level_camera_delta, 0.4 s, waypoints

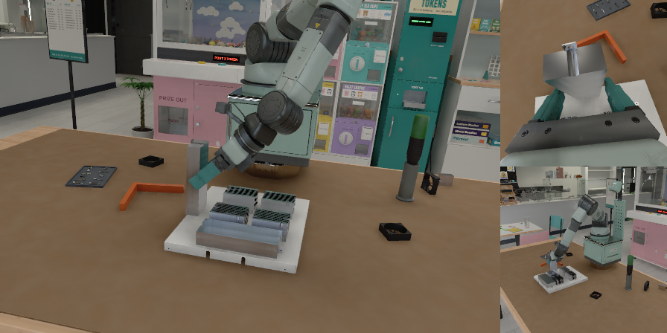R -82 322 841, -69 71 15, 21 1 98, 76. Camera 428, 2 33 94, 100 -7 0

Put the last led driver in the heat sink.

R500500500501500500474
